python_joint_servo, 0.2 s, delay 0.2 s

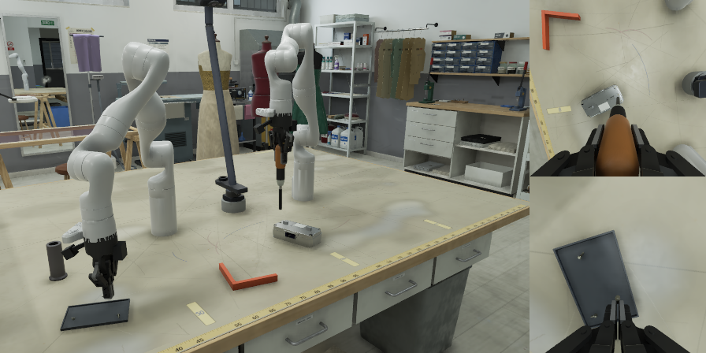R joints -24 43 25 98 -27 45 -65, 442 -635 56, 3 2 -100, -79 62 -1, 2. L joints 59 18 10 90 -3 73 -131, 323 -7 287, 0 1 -100, -99 14 0, 36. Camera 1424 -866 599, -78 56 -27, 58 81 0
right.servo_j([-0.421, 0.755, 0.437, 1.706, -0.475, 0.786, -1.139])
right.gripper.move(0.002)
left.servo_j([1.033, 0.306, 0.169, 1.562, -0.046, 1.282, -2.293])
left.gripper.move(0.036)

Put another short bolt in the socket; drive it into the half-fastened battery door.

right.servo_j([-0.417, 0.736, 0.439, 1.706, -0.459, 0.802, -1.127])
right.gripper.move(0.000)
left.servo_j([1.033, 0.305, 0.169, 1.560, -0.046, 1.285, -2.294])
left.gripper.move(0.020)
